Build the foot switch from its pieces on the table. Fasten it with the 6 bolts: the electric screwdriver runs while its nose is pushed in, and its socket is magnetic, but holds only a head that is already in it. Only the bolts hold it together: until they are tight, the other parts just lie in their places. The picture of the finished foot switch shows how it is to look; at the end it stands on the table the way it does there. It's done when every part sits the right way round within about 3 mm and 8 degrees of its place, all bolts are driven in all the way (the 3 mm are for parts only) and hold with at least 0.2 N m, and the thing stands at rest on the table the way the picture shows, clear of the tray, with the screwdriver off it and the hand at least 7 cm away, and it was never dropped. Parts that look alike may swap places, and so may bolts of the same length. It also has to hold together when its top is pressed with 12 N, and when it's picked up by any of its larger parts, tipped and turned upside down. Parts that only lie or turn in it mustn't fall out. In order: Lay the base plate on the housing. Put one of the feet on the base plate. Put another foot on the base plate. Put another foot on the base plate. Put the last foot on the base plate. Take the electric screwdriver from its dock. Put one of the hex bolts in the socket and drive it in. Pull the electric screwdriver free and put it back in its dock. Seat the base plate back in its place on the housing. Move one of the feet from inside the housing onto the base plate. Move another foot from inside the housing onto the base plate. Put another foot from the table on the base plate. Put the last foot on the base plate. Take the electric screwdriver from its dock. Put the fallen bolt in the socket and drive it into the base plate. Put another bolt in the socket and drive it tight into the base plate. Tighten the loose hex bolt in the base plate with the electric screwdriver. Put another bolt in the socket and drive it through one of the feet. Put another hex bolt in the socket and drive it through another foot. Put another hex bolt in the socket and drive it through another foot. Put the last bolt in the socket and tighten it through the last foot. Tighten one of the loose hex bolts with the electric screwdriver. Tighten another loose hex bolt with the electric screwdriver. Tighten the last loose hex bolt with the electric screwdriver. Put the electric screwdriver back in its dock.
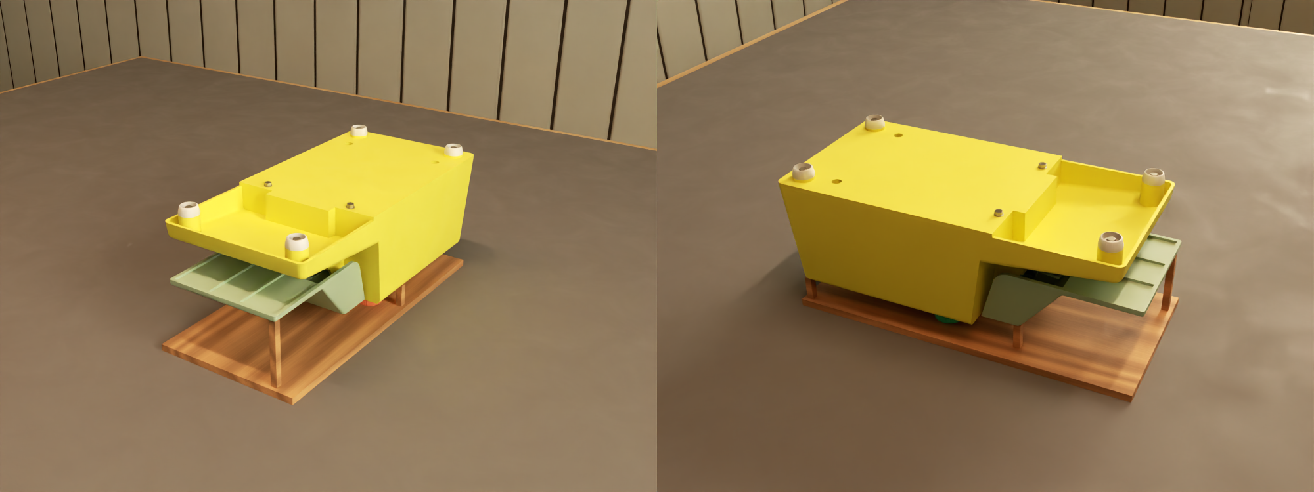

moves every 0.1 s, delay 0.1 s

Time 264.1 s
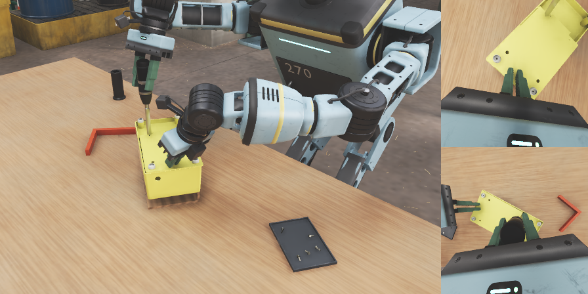C530 R454602495479593470419500559033e453579582 L473635462461583540571500570007e571596449

hold
hold
hold
hold
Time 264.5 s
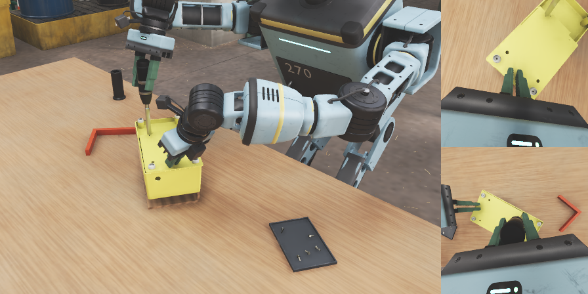C530 R454602495479593470419500559033e453579582 L473635462461583540571500571007e571596449

hold
L499501500
R499499500
R498499499 L498501499
